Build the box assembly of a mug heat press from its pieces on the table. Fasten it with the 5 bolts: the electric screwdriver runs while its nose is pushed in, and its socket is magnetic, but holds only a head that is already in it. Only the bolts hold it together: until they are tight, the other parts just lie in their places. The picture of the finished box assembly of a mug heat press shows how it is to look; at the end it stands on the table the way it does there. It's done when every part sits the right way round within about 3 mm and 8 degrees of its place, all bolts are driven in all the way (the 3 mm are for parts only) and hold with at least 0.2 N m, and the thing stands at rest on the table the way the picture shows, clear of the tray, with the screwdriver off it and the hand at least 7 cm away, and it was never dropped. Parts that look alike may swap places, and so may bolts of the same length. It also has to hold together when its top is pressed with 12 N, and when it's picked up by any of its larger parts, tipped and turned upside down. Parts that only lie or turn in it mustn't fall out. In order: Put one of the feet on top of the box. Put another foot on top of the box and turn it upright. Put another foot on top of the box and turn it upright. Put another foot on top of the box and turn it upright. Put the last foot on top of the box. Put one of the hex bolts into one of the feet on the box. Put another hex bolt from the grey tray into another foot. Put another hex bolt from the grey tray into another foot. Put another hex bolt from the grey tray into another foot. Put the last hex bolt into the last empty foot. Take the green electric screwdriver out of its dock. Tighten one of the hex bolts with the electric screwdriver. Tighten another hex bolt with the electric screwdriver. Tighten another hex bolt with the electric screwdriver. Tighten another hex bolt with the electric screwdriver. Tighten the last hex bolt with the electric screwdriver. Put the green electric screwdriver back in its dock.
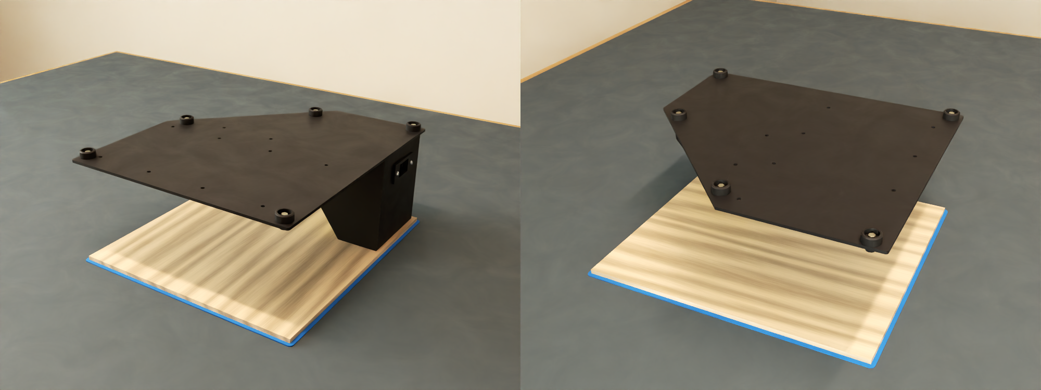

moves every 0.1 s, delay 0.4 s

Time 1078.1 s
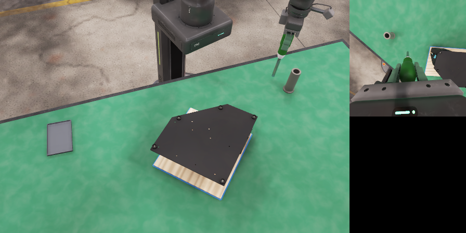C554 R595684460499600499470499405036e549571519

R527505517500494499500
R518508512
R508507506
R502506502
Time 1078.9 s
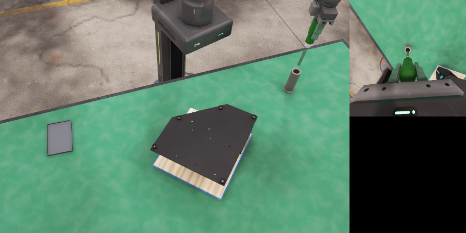C554 R623688477499600500495500400036e564575523

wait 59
R499502501
R499506500
R499514500
R499521500
R499526501
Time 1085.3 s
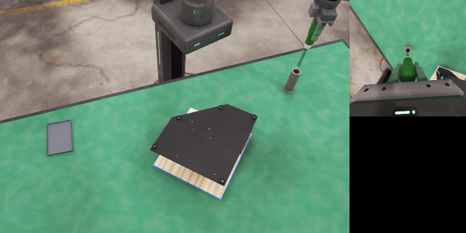C554 R623689477499600500495500400036e564575523

R499527501
R499527501
R499527500
R498525500
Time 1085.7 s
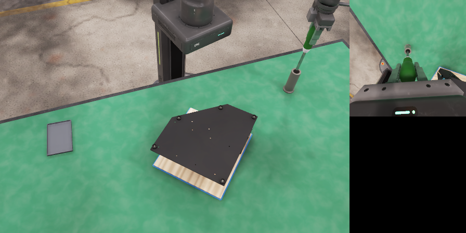C554 R623697477499600500495500400036e569578520

R498523500
R499520500
R499517500
R499514501
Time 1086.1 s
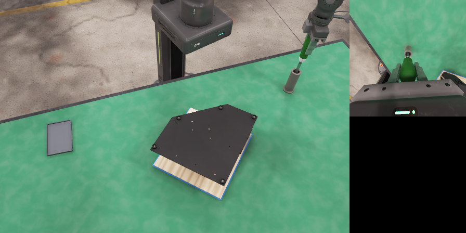C554 R623709477499600500495500400036e576583517

R499512501
R499510501
R499507500
R499504500
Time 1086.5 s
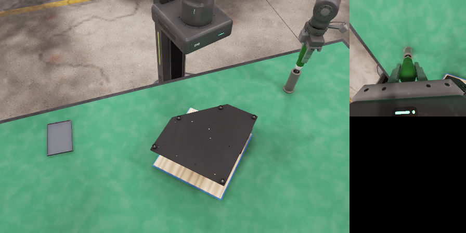C554 R623717477499600500495500400036e580586515

R499502501
R500501501
hold
hold
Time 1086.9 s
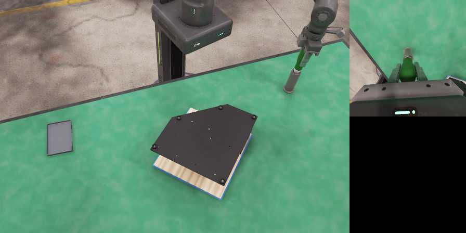C554 R623722477499600500495499400036e583589514

R500499501
hold
hold
hold
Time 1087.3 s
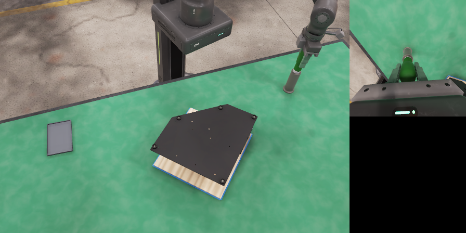C554 R623723477499600499495499400036e584589513

hold
hold
hold
R500500501501500499522
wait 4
R499499501
R499497501
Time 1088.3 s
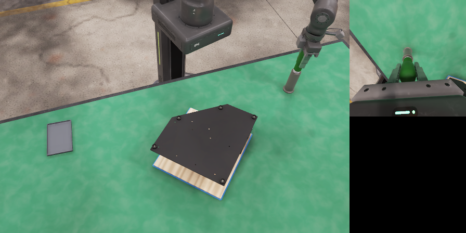C554 R623723477499600500495500400036e584589513

R499494500
R499490500
R498483500
R498476501
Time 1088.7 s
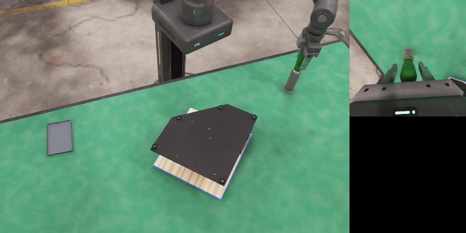C554 R623723477499600500495500400058e584589513

R498469501
R499467501
R499469500
R498473500
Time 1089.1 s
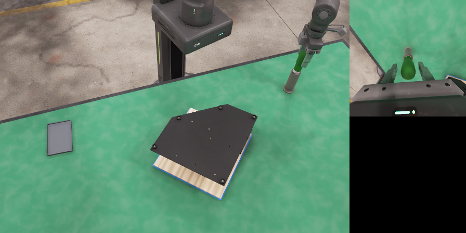C554 R623718477500600500495500400058e581587514

R498478501
R499483501
R500489500
R499494500
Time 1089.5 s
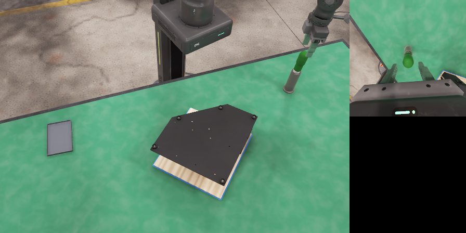C554 R623705477500600500495500400058e573581518

R499497500
hold
hold
hold
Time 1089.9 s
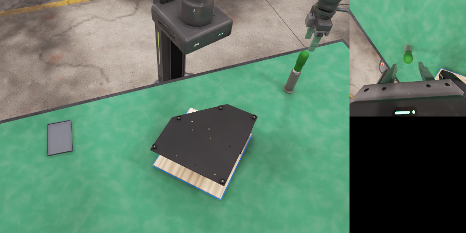C554 R623699477500600500495500400058e569578520

hold
hold
hold
hold
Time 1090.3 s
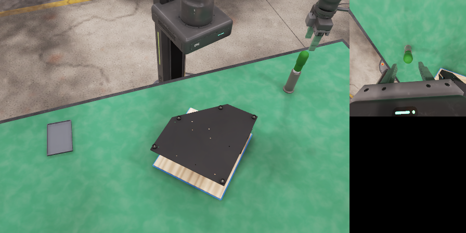C554 R623698477499600500495500400058e569578520

hold
hold
hold
hold
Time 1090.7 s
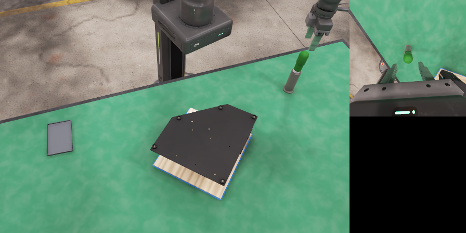C554 R623698477499600500495500400058e569578520

done
